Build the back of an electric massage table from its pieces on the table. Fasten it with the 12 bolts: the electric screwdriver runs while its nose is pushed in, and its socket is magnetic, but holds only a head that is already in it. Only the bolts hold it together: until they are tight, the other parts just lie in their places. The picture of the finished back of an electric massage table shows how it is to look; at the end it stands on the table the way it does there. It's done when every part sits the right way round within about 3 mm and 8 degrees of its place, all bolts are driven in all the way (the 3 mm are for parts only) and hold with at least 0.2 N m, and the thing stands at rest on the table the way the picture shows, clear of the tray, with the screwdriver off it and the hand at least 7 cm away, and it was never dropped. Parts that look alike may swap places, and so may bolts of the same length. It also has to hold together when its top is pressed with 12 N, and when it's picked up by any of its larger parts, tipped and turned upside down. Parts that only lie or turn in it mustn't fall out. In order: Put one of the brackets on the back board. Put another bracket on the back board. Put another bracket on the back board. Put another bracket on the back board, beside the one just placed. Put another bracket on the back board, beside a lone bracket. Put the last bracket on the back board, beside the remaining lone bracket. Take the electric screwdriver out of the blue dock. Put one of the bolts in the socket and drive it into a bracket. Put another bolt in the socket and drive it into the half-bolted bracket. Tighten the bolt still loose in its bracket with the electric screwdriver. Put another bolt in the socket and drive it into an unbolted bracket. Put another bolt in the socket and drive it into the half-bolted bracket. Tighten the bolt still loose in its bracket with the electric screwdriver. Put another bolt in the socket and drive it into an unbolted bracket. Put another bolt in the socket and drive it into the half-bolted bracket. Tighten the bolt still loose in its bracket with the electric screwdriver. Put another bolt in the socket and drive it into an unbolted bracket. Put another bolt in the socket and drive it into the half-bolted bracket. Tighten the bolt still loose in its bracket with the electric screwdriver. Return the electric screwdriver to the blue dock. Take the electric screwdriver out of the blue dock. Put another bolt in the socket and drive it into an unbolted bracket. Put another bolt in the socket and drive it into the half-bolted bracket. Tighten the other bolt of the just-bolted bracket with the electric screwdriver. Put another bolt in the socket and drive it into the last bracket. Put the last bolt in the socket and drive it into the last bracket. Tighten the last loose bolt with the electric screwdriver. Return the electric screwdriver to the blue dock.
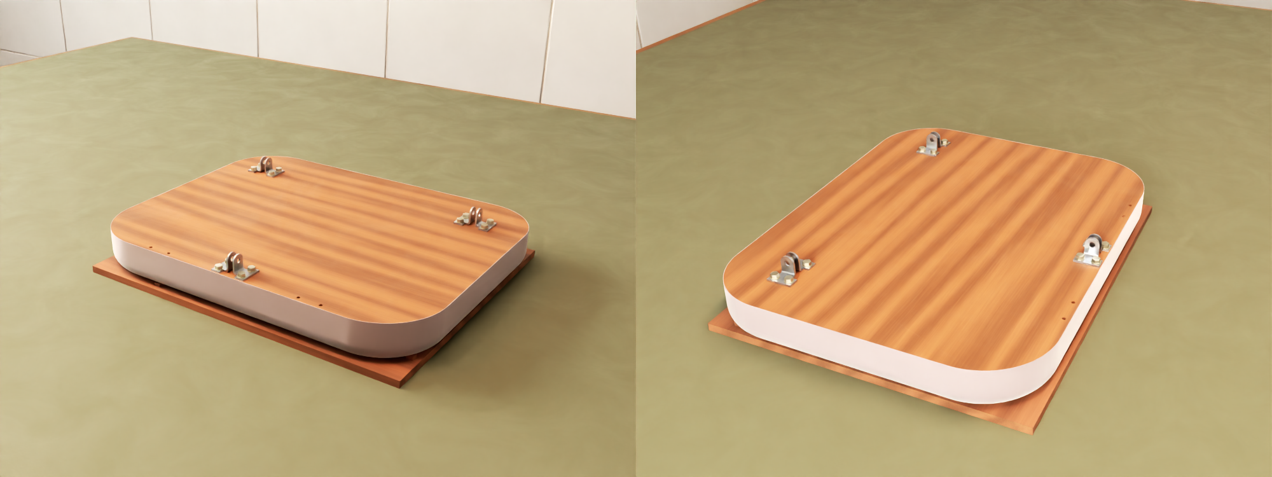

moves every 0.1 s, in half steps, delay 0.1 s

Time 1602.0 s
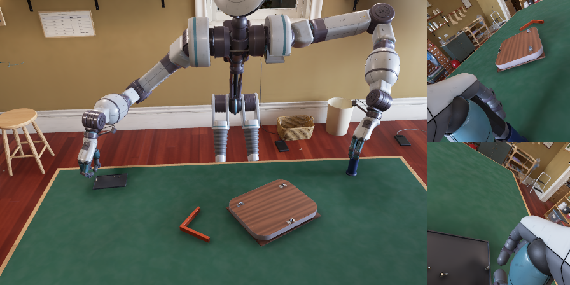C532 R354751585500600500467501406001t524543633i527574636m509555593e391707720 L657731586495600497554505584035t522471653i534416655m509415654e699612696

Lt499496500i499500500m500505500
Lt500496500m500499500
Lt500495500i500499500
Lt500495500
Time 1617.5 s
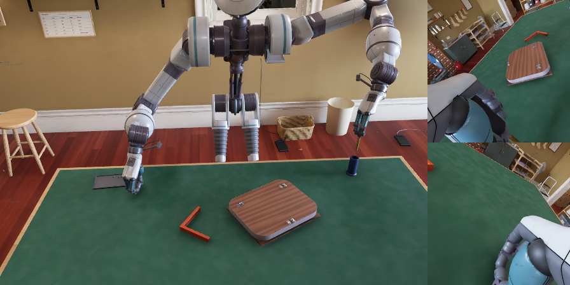C532 R408758562500600500467500406000t524547633i528566636m509555579e401722700 L657700586498600496555504584023t522462653i534419654m509419654e695596707

Rt500493500i499509500m500498509
Rm500498509
Rt500498500m500500507
Rm500501505
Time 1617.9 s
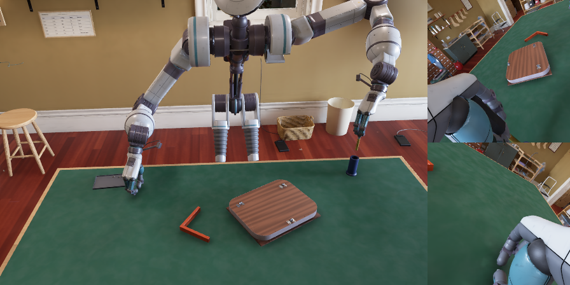C532 R408758562500600500467500406003t524541633i527574636m509553588e401722700 L657700586498600496555504584023t522462653i534419654m509419654e695596707

Rt500501500
hold
Ri500500499
R500494500
R500488500t500502500i500497500
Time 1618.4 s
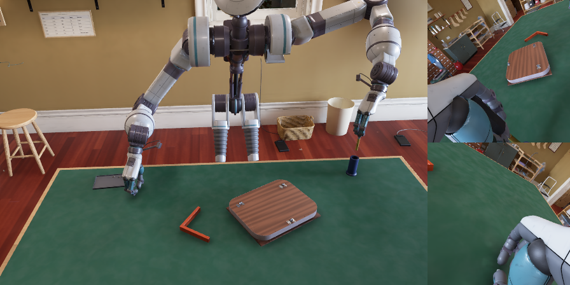C532 R408758562500600500467500406003t524542633i527575635m509554592e401722700 L657700586498600496555504584023t522462653i534419654m509419654e695596707

R500480500502494499500t500505500i500495500
R498474499504486499500
R493470496504474499500t500504500i501495500
R488474495504464499500t500503500i501495500
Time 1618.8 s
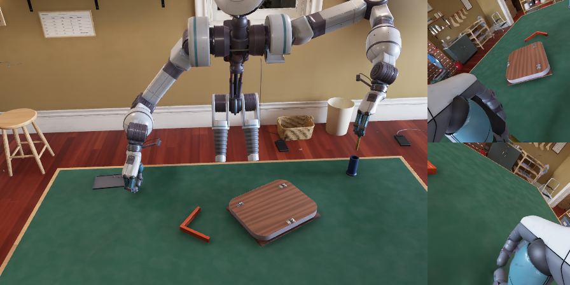C532 R408754562500600501471501404000t524545633i527571635m509554592e398720699 L657700586498600496555504584023t522462653i534419654m509419654e695596707

R484486496504460499500t500503500i501495500
R484498496501460498500t500504500i500497500
R486506495497460497500t500500499i500499500 Li497514496
R489512497495460497500t500502498i500497498m500500499
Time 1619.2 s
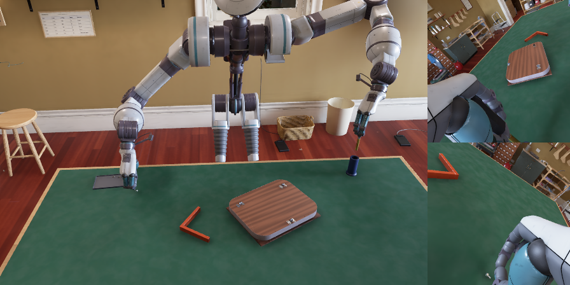C532 R406751561500600503497503400000t524549634i528566636m509554592e387709697 L657700586498600496555504584023t522462653i534419654m509419654e695596707

R491516498495464497500t501504497i501495497m500499496
R494516500495470497500t501505498i501495497
R494512500495480497500m500500496
R498508501496488499500i501496498m500500496
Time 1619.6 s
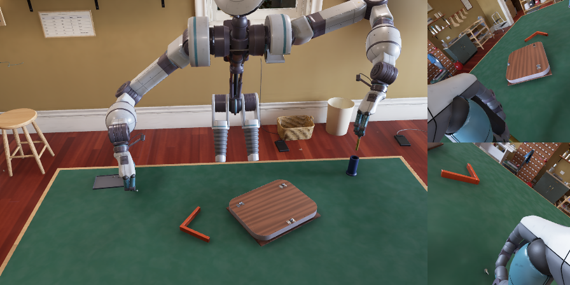C532 R404754560500600500524500403000t524549632i528565635m509553589e381702698 L657700586498600496555504584023t522462653i533418654m509419654e695596707

R498504501m500500496
Rm500500496
Rm500500496
R500504500m500500496
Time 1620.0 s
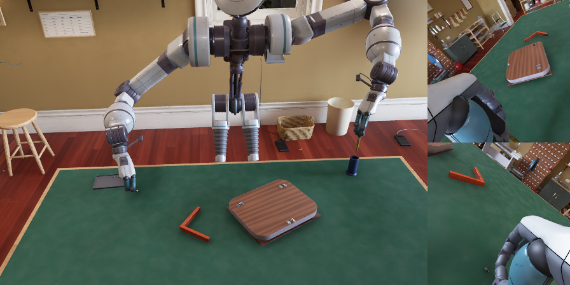C532 R404755560501600498527498404000t524549633i528565635m509554584e381701698 L657700586498600496555504584023t522462653i533418654m509419654e695596707

R500506500m500501497
R500510500m500501498
R502510501m500501498
R502512501m500501498
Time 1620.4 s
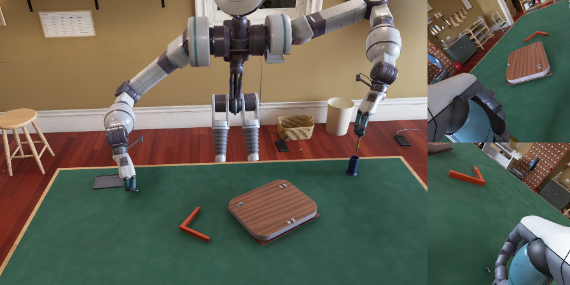C532 R404756560501600498527498404000t524549633i528565635m509555580e381702698 L657700586498600496555504584023t522462653i533418654m509419654e695596707

R505510503m500501499
R507508502
R511504503
R511502503
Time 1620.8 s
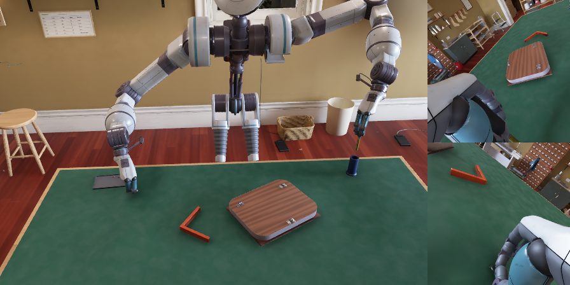C532 R405758561501600498527498404000t524549633i528565635m509556578e382703699 L657700586498600497555504584023t522462653i533418654m509419654e695596707

R512502505
R512500505
R514500505
R511498503
